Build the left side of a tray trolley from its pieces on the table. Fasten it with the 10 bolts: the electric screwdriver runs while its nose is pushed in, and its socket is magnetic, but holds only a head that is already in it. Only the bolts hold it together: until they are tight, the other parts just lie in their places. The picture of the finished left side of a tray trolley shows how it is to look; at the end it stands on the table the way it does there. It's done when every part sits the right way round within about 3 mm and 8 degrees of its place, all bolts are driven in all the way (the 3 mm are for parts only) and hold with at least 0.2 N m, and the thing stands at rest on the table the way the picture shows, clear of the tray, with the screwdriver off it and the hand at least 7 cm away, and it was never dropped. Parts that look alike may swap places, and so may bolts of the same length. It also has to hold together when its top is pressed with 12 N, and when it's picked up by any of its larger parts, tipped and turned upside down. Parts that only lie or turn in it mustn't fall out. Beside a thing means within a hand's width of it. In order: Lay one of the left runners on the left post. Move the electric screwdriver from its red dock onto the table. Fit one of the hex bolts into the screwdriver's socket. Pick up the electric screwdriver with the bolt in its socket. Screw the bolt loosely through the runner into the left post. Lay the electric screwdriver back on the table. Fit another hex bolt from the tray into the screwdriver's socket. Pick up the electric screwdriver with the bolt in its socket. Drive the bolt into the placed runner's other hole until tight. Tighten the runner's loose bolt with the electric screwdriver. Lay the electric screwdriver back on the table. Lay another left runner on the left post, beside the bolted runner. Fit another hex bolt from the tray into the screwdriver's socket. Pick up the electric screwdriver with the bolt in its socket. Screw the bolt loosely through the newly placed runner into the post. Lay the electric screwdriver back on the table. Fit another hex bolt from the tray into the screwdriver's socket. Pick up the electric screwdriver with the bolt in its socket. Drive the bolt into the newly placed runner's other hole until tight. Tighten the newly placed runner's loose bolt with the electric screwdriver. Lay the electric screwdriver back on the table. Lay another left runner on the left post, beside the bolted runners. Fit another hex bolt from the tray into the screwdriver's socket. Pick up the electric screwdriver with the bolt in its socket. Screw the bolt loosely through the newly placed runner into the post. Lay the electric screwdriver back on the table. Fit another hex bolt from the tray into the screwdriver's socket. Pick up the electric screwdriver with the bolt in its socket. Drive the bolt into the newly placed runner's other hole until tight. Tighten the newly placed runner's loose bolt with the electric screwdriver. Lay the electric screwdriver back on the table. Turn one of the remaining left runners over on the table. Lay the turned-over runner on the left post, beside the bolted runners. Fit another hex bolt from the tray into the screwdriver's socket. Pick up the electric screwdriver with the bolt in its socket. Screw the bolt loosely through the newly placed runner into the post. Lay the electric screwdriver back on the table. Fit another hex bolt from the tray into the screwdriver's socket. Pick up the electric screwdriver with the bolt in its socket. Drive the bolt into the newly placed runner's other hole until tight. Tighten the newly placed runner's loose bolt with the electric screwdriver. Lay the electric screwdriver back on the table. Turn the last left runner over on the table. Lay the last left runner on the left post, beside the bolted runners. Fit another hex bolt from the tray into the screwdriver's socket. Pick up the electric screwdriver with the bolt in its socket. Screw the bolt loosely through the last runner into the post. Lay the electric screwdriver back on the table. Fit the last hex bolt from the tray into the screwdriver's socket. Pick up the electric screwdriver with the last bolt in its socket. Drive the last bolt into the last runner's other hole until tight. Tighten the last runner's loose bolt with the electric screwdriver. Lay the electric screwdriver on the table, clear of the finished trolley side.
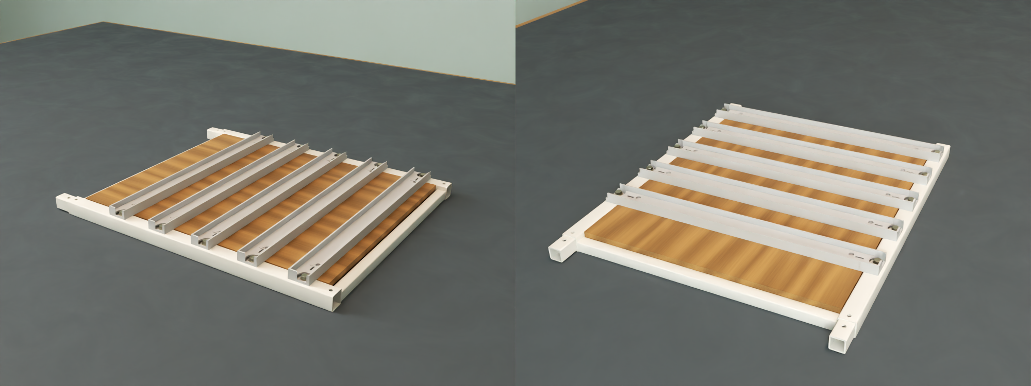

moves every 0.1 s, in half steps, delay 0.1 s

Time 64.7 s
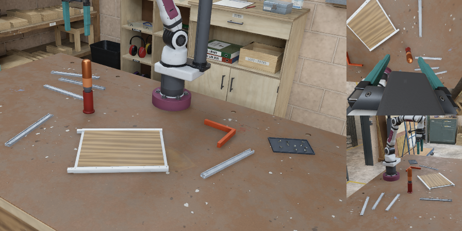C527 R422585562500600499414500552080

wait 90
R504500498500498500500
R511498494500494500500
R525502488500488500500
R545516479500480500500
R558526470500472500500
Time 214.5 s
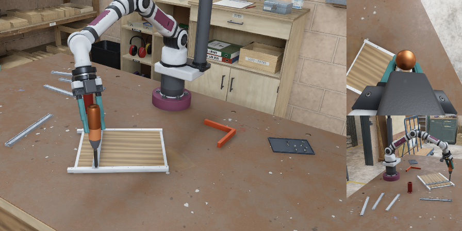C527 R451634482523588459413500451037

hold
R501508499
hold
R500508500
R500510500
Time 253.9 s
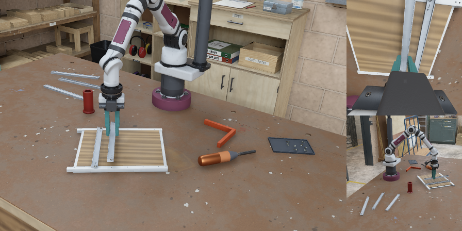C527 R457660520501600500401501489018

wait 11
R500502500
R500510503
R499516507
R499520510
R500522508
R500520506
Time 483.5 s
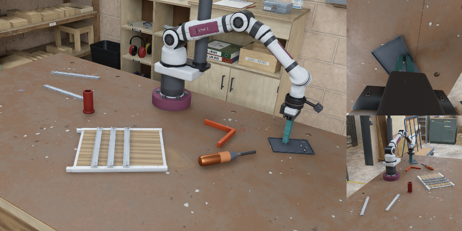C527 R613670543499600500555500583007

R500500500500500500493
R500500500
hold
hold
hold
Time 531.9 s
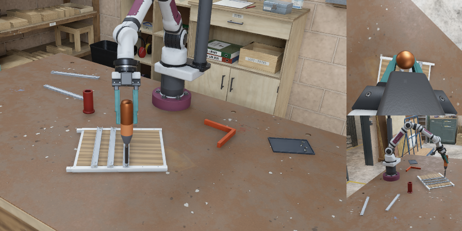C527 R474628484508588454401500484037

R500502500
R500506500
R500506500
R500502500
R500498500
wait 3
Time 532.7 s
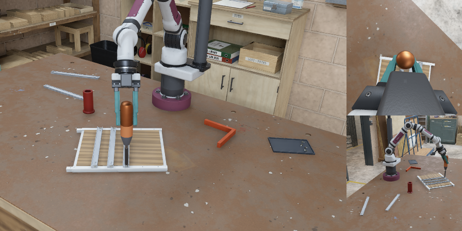C527 R474629484508588454401500484037

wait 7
R499500501
R501502501
R500498500
hold
hold
hold
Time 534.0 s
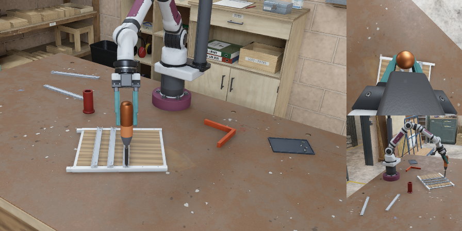C527 R474629484508588454401500484037

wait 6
R501496501
R501492501
R500490500
hold
R499494501
hold
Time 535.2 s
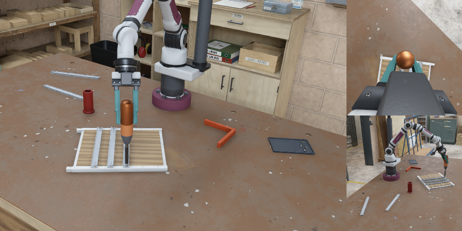C527 R474628484508588454401500484037

R500496500
hold
hold
hold
hold
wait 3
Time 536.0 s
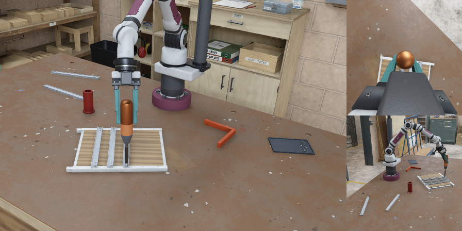C527 R474628484508588454401500484037

hold
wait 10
R500500500
R500502500
R500504500
R500504500
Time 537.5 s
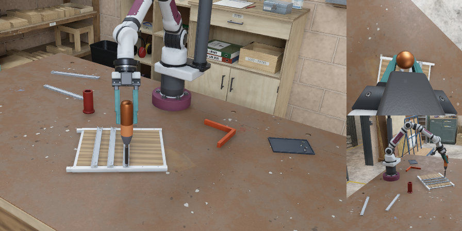C527 R474628484508588454401500484037

R500504500
R500498500
hold
R500498500
hold
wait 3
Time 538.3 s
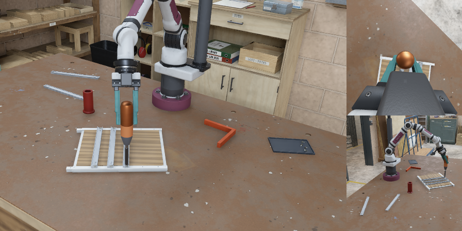C527 R474629484508588454401500484037

hold
hold
hold
R500500500
hold
R500498500
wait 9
R500496500
R500492500
R500492500
R500494500
hold
R501496501
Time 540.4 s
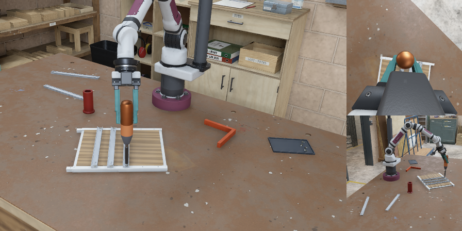C527 R474628484508588454401500484037

hold
hold
hold
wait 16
R499500499
R499504499
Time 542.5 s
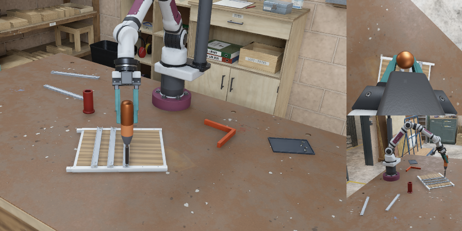C527 R474628484508588454401500484037

R500506500
R499504501
R500498500
hold
hold
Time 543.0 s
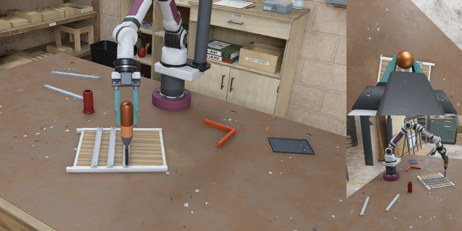C527 R474628484508588454401500484037

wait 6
R499498501
hold
R499500501
hold
R500498500
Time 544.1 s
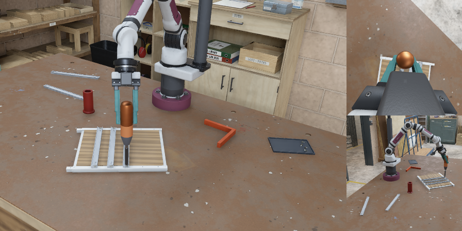C527 R474628484508588454401501484037

hold
R500498500
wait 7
R500496500
R500494500
R500492500
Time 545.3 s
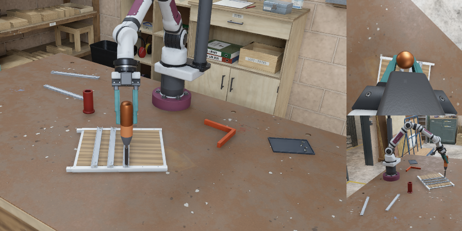C527 R474628484508588454401500484037

hold
hold
R500496500
hold
hold
hold
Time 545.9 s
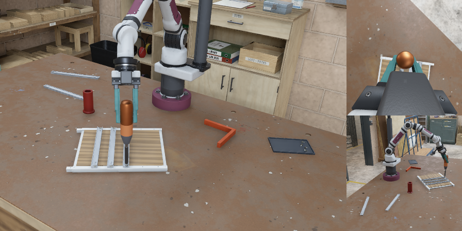C527 R474627484508588454401500484037

hold
hold
hold
hold
hold
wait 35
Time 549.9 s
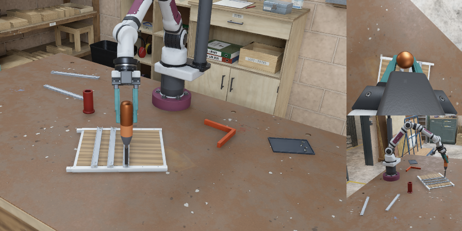C527 R474627484508588454401500484037

hold
hold
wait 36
R499492501
R500482503
R509464503501502496500
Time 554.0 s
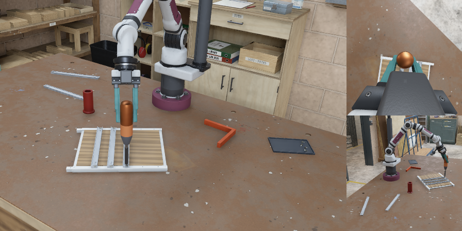C527 R474626484508588454401500484037

R520450505502506489500
R544454508506512476500
R571470514511518464500
R587484518518522457500
R591490519522524455500
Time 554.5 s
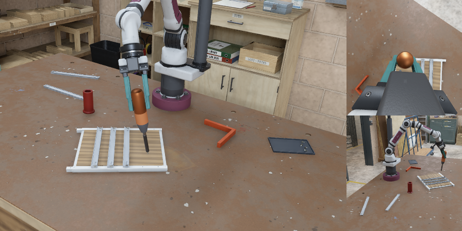C527 R488617487524589460403526498037

R590494521525524455500
R587496521528524458500
R586498520532522459500
R583498520537522460500
R581496521538522462500
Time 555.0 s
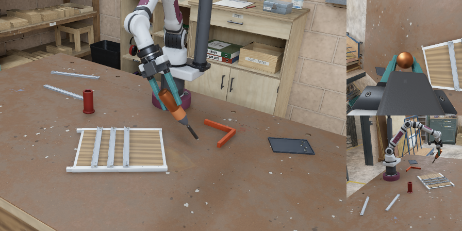C527 R511616493550583477422555530037

R580496523541522465500
R579494521544520467500
R579496521547520470500
R576506521549518474500
R571522520550516478500
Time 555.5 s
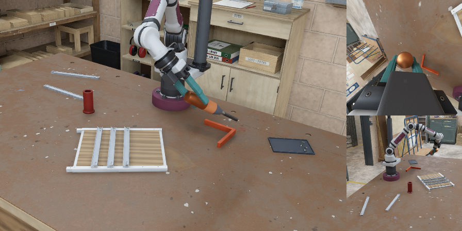C527 R532616498569572498446553565037

R562544519549514480500
R546564515547512481500
R532576513545510487500
R522582509542508490500
R513586507538506492500
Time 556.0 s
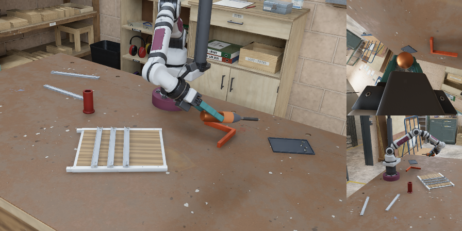C527 R543633502579558519459526587037

R509586505534506493500
R507582504528504496500
R504576504524504498500
R503564503518504498500
R500552503513502498500
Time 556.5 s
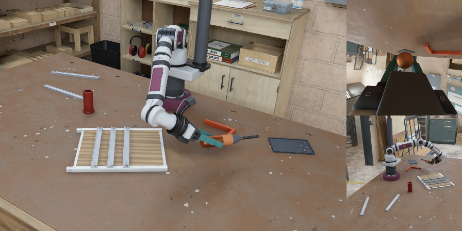C527 R545654503582549530463505593037

R500542500508500500500
R500534500506500500500
R500524500
R500514500501502499500
R500506500
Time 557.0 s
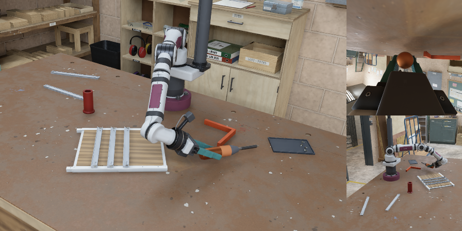C527 R545663503582547532463501593037

R500502500501500499500
hold
hold
hold
hold
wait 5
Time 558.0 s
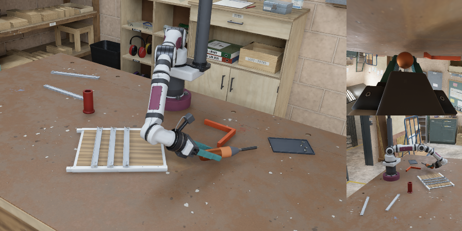C527 R545663503582547532463500593037

hold
hold
hold
hold
hold
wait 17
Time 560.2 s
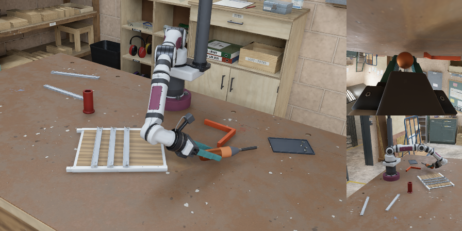C527 R545663503582547532463500593037

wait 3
R500502500
R500504500
R499506499
R497508500
R497508500
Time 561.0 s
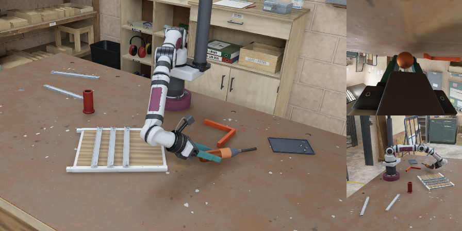C527 R545665503582547533463500593037

R499508499
R499510499
R500510500
R500508500
R500506500
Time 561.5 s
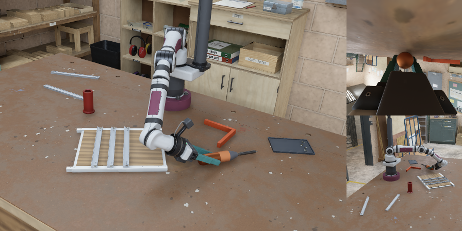C527 R545668503582547532463500593037

R500506500
R500498500
hold
hold
hold
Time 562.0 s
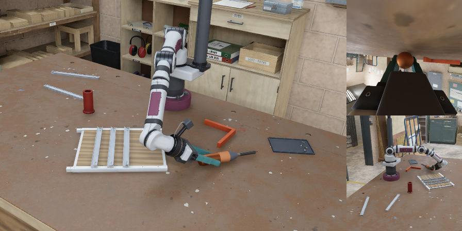C527 R545668503582547532463500593037

hold
hold
hold
hold
hold
R500500500500500500517
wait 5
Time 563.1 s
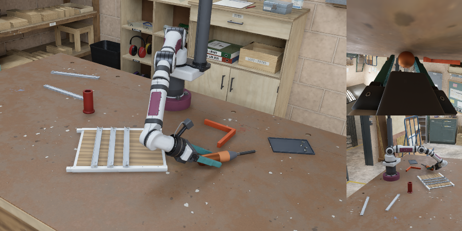C527 R545668503582547532463500593054

hold
hold
hold
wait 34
R501500501500500500496
R503500503
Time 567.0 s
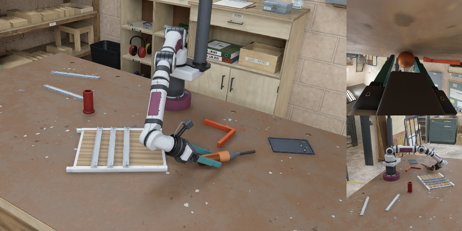C527 R545668503582547532463500593054

R507500504
R510500507500500500506
R514502508
R514502508
R512502508
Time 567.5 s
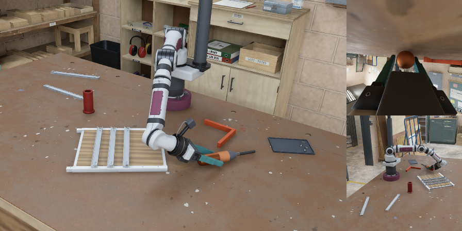C527 R547668505582547532463500593050

R509502505
R507502504
hold
hold
R500500500500500500460
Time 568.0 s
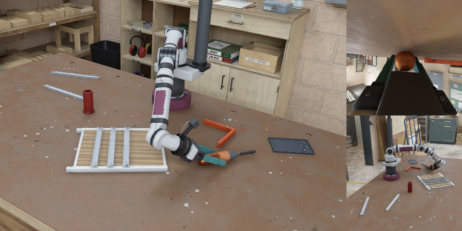C527 R549668506582547532463500593050

R500500500500500500460
R500500500500500500460
R500500500500500500490
R500500500500500500490
R500500500500500500490
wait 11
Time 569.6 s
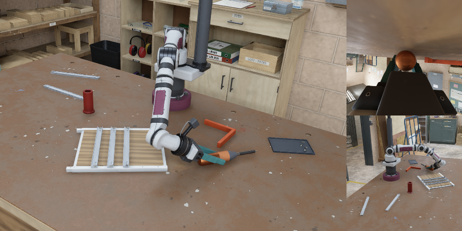C527 R549668506582547532463500593037

hold
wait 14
R500496500
R500486500
R500468500497500500500
R499448499493500502500
